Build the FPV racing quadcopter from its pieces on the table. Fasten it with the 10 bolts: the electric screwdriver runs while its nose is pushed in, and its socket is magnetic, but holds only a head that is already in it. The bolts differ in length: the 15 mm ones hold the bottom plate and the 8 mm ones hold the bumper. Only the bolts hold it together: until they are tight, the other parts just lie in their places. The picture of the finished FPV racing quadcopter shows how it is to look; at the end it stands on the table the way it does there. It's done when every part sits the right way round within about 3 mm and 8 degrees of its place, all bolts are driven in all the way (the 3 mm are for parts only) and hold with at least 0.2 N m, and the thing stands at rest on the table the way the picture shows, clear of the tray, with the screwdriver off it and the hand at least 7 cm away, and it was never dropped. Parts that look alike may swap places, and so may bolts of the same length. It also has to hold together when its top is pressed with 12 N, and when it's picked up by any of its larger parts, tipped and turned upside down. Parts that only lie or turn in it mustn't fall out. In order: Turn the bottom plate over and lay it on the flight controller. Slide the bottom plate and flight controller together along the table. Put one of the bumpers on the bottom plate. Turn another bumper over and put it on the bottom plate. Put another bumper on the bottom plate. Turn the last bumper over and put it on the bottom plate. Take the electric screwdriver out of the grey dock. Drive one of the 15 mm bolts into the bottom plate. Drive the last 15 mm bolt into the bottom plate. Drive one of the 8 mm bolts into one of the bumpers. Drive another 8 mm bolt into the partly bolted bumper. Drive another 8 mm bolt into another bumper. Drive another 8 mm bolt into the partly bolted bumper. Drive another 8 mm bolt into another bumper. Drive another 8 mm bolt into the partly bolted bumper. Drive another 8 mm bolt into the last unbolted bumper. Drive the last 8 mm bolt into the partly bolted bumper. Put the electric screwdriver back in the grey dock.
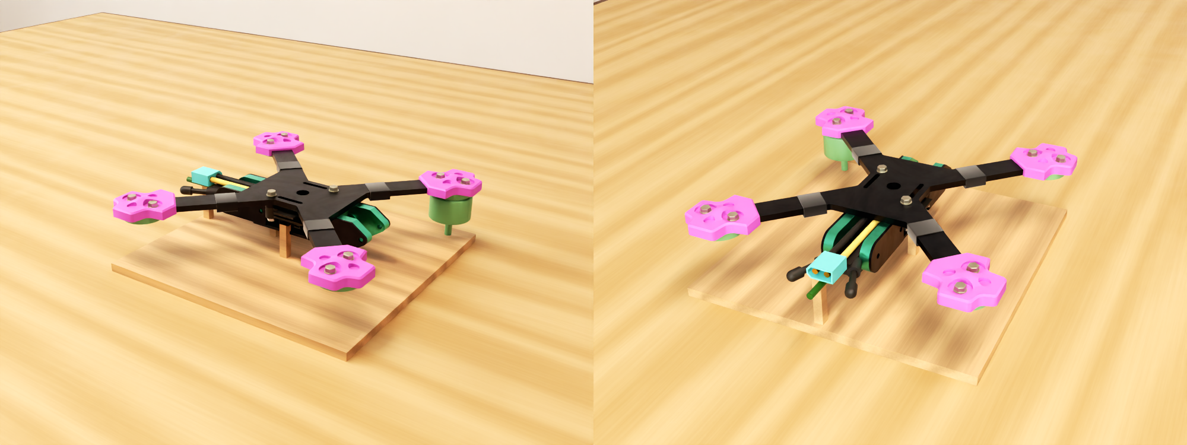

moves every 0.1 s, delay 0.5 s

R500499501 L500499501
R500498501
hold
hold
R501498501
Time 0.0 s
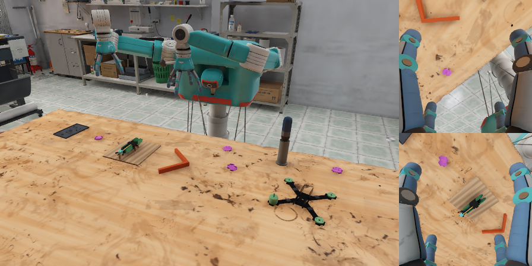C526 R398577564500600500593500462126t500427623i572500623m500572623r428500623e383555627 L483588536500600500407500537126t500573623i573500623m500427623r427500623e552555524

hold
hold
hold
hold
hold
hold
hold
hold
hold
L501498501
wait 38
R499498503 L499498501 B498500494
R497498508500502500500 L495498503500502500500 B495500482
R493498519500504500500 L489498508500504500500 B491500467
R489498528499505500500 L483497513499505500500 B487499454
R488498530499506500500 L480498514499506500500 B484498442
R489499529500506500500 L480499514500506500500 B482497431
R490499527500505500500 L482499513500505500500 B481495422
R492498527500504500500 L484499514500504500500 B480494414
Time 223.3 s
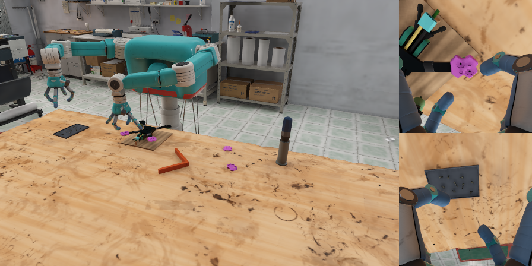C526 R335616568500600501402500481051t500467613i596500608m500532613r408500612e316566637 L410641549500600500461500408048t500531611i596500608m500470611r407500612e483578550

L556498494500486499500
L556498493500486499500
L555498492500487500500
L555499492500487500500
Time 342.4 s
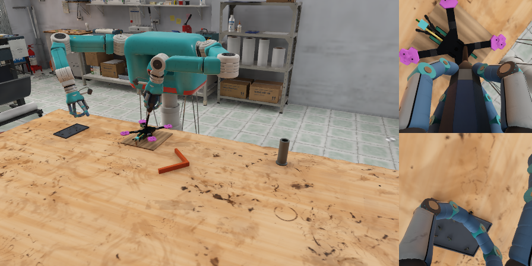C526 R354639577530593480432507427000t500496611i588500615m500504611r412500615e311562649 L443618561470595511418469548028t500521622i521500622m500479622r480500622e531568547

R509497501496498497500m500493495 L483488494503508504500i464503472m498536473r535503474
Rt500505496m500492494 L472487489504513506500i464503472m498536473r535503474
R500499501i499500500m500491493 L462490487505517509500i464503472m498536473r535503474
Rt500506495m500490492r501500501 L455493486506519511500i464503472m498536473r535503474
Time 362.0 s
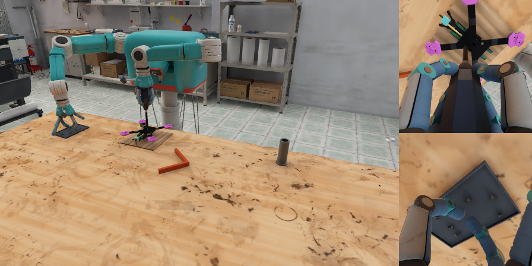C526 R335653573503600503408501540007t500490611i596500609m500510611r404500608e319563633 L438612555499600499413499549028t500521622i521500622m500479622r480500622e510552546

Li464503473m498536473r535503475
Li464503473m498536473r535503475
Li464503473m498536473r535503475
Li464503473m498536473r535503475
R500500501 L501500501i464503473m498536473r535503475
R500503500 L502504501i464503473m498536473r535503475
R501508500 L502505501i464503473m498536473r535503475
R501512500 Li464503473m498536473r535503475
R501512500 Li464503473m498536473r535503475
R501509501 Li464503473m498536473r535503475
R501506501 Li464503473m498536473r535503475
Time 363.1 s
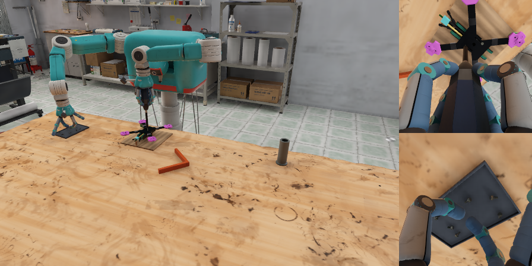C526 R335654573503600503408501540007t500490611i596500609m500510611r404500608e319564632 L438613555499600499413499549028t500521622i521500622m500479622r480500622e510553545

R500504501 L501498501500500499500i464503473m498536473r535503475
Li464503473m498536473r535503475
Li464503473m498536473r535503475
Li464503473m498536473r535503475
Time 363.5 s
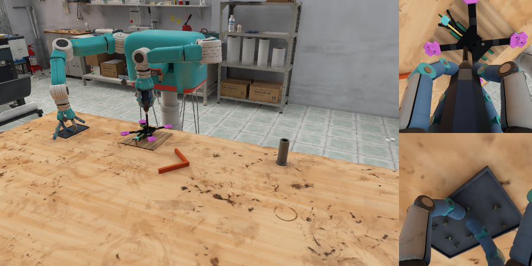C526 R335659573503600503408501540007t500490611i596500609m500510611r404500608e320567631 L438614555499600499413499549028t500521622i521500622m500479622r480500622e510553545

L500497501i464503473m498536473r535503475
Li464503473m498536473r535503475
Li464503473m498536473r535503475
Li464503473m498536473r535503475
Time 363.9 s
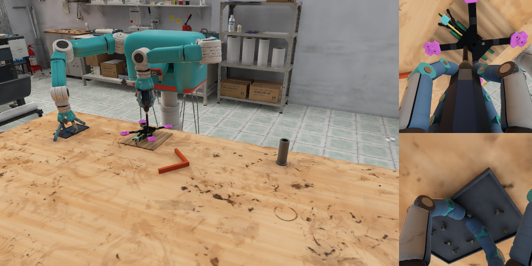C526 R335660573503600503408501540007t500490611i596500609m500510611r404500608e320568631 L438614555499600499413500549028t500521622i521500622m500479622r480500622e510553545

R500499500 L500499501i464503473m498536473r535503475
R500500500t500505500m500496500 L499501501i464503473m498536473r535503475
L499502501i464503473m498536473r535503475
Rm500496501 L500501501i464503473m498536473r535503475
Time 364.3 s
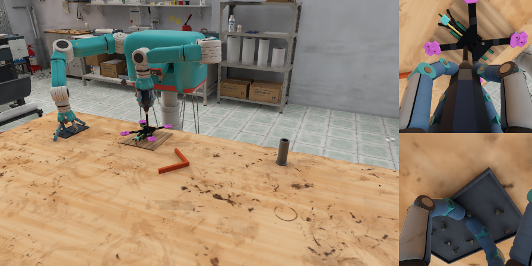C526 R335660573503600503408501540007t500490611i596500609m500510611r404500608e320568631 L438614555499600499413500549028t500521622i521500622m500479622r480500622e510553545

Rt500504501m500496501 L500500501i464503473m498536473r535503475
R500500502500501500500t500500499m500499499 L501500501i464503473m498536473r535503475
Rt500501499i496500503m500498498r502500502 L501502501i464503473m498536473r535503475
R500501501500500500500i495500504m500498497r504500503 L501503501i464503473m498536473r535503475
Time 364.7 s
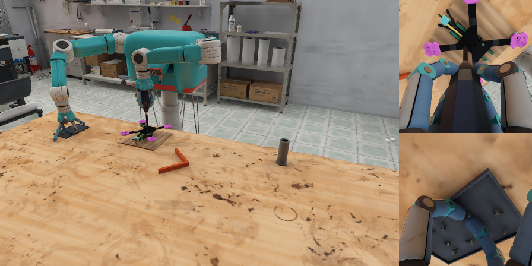C526 R335661572503600503408501540003t500492611i596500609m500508611r404500608e320568631 L438615555499600499413500549028t500521622i521500622m500479622r480500622e510554545

Rr504500504 L501503501i464503473m498536473r535503475
Ri496500503 L501504501i464503473m498536473r535503475
Ri496500503m500498499r505500504 L501505500i464503473m498536473r535503475
Rr504500503 L501505500i464503473m498536473r535503475
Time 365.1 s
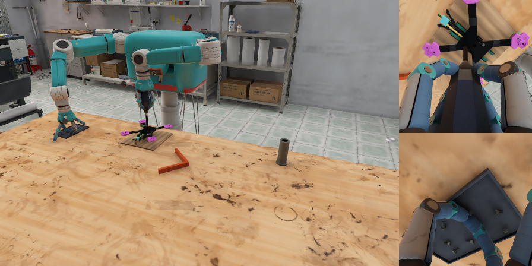C526 R335661573503600503409501540000t500494610i595500609m500506610r404500609e320568631 L438616555499600499413500549028t500520622i521500622m500479622r480500622e509554545

L501506500i464503473m498536473r535503475
Rr504500503 L501507500i464503473m498536473r535503475
Rr505500504 Li464503473m497536474r535503475
Li465503473m497536474r535503475
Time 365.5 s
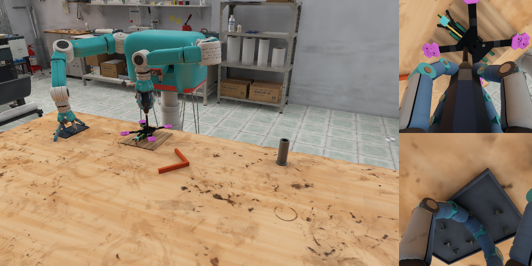C526 R335661573503600503408501540000t500495610i593500611m500506610r406500611e320568631 L438616555499600499413500549028t500520622i521500622m500479622r480500622e509555545

Li465503473m497536474r535503475
Rr504500503 Li465503473m497536474r535503475
Li465503473m497536473r535503474
Rt500502499m500497498 Li465503473m497536473r536503474
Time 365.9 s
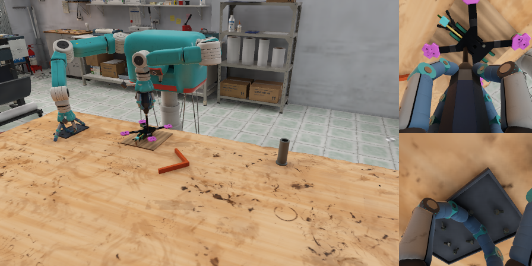C526 R335661573503600503408501540000t500495610i593500611m500506610r407500611e320568631 L438617554499600499413500549028t500520622i521500622m500479622r480500622e509555545

R500498501t500504497i496500503m500493495 L501506501i465503473m497536473r535503474
R500495500t500508494i495500504m500488491r505500504 Li465503473m497536473r535503475
R500491500t500508493i495500504m500486489r505500504 Li465503473m497536473r535503475
R500487500t500509493i494500504r505500504 Li465503473m497536473r535503475
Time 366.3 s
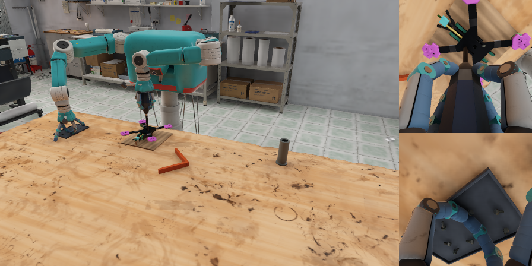C526 R335661573503600503408501540000t500495610i593500611m500506610r407500612e320568631 L438617554499600499413500549028t500520622i521500622m500479622r480500622e509555545

R500487500i494500504r506500504 Li465503473m497536473r536503474
R499490500i494500504r504500503 Li465503473m497536473r536503474
Ri494500503m500486488 Li465503473m497536473r535503474
R500497500i494500503r502500501 Li465503473m497536473r535503474
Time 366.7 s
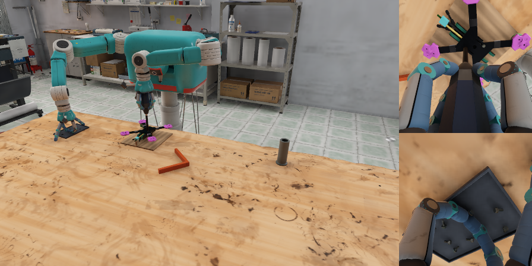C526 R335660573503600503408501540000t500495610i590500613m500506611r410500614e320568631 L437617554499600499413500549028t500520622i521500622m500479622r480500622e509555545

Ri494500503r501500500 Li465503473m497536473r535503474
Ri495500502r499500500 Li465503473m497536473r535503474
Ri496500502r502500501 Li465503473m497536473r535503474
Rr504500502 Li465503473m497536473r535503474
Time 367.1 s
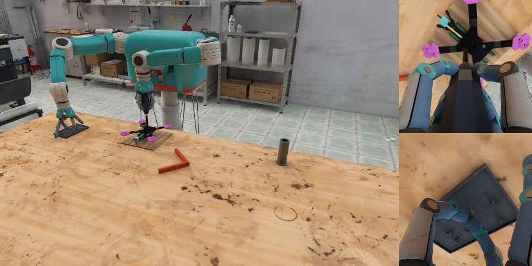C526 R335655573503600503408501540000t500495611i583500618m500506611r415500618e319565632 L438617554499600499413500549028t500520622i521500622m500479622r480500622e509555545

Rr504500502 Li465503473m497536473r535503474
Rr503500501 Li465503473m497536473r536503474
Rr503500501 Li465503473m497536473r536503474
Rr503500501 Li465503473m497536473r536503474
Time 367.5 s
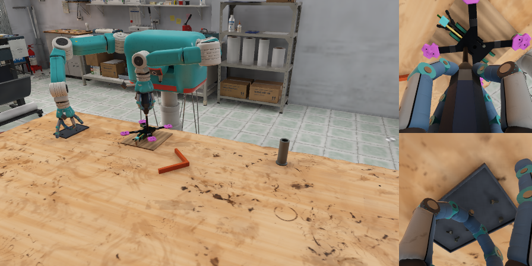C526 R335655573503600503408501540000t500495611i577500621m500506611r416500618e319565632 L438617554499600499413500549028t500520622i521500622m500479622r480500622e509555545

Rr503500502 Li465503473m497536473r535503474
Li465503473m497536473r535503474
Rr502500501 Li465503473m497536473r536503474
Rr501500500 Li465503473m497536473r536503474
